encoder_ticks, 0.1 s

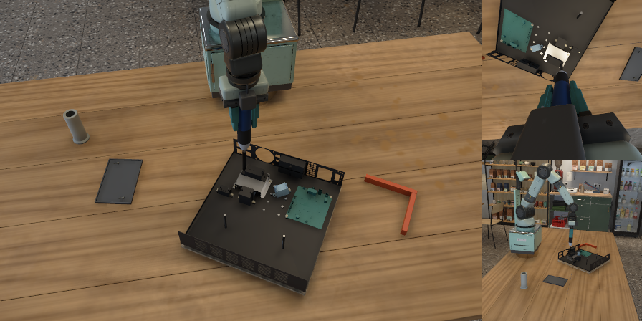R joints 27 25 26 124 -20 35 8, 381 -68 226, -1 -1 -100, 8 -100 1, 32. Camera 1050 -164 892, -64 8 -76, 15 99 -2
2357,2334,2341,3462,1826,2443,2142,32

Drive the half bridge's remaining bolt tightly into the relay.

2388,2343,2380,3456,1795,2453,2006,1
